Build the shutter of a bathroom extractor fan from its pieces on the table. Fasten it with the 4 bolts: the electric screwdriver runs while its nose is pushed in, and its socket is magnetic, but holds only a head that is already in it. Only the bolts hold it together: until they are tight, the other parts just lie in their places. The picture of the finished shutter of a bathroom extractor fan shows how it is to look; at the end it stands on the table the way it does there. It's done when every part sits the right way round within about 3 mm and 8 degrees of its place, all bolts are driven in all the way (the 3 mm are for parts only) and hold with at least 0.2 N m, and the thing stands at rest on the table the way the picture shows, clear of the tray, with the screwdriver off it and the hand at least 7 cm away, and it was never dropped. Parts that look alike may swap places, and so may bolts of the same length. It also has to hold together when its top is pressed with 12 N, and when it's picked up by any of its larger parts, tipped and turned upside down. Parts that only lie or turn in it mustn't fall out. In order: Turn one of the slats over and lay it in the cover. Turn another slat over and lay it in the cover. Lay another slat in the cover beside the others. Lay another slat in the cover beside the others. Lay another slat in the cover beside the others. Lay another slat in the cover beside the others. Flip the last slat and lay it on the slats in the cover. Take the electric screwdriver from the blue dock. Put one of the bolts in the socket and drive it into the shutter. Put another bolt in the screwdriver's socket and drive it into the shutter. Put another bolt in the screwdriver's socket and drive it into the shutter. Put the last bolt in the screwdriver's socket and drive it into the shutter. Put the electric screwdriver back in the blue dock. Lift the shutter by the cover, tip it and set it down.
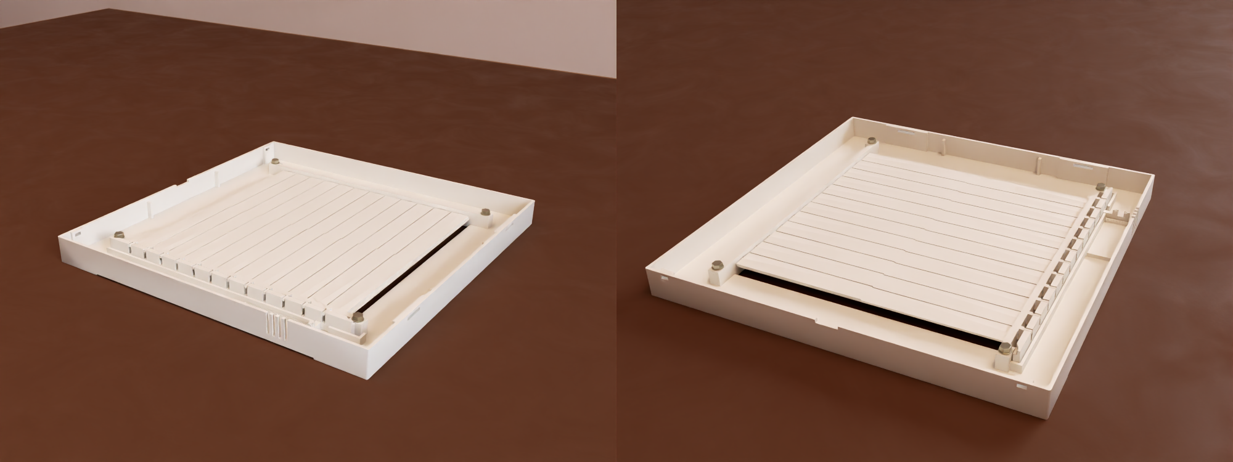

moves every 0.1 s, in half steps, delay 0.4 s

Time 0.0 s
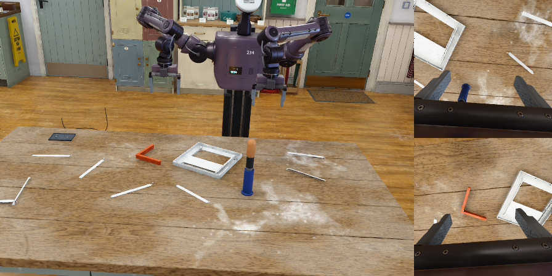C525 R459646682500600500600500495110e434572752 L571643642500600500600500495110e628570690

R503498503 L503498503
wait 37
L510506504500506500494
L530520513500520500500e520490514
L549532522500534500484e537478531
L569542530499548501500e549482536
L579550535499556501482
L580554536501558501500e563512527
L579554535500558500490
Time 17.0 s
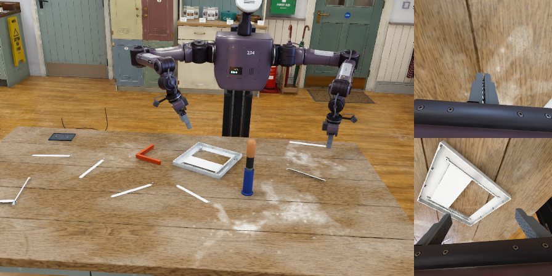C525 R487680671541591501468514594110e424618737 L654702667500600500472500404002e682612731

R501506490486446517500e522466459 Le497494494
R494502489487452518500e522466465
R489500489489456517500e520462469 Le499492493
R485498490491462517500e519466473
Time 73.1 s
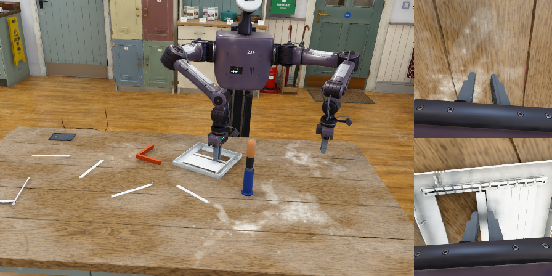C525 R521715651498600496451495413013e468605685 L641699649499600501479500402026e674609711

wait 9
R497500503
R496500501
hold
hold
hold
hold
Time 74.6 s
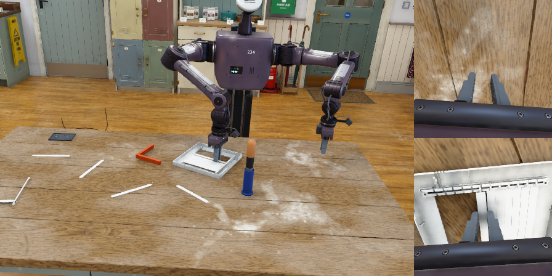C525 R521715651498600496452495413013e468605685 L641699649499600501479500402026e674609711

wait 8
R499500501500500500515
R499500501500500500508
hold
hold
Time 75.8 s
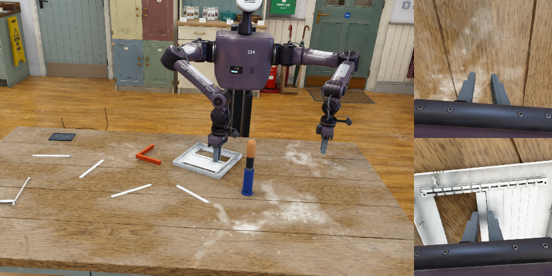C525 R521715650498600496451495413013e468605685 L641699649499600501479500402026e674609711

hold
hold
hold
hold
R499498501
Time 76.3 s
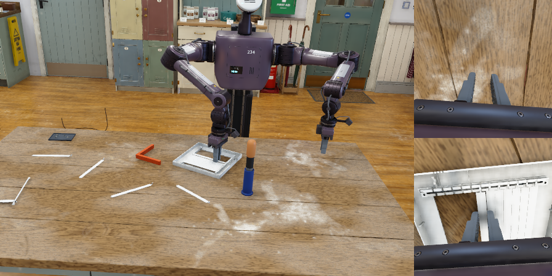C525 R521715650498600496451495413013e468605685 L641699649499600500479500402026e674609711

R499494501
R499490501501500499485
R497492500
R494496497501500499500
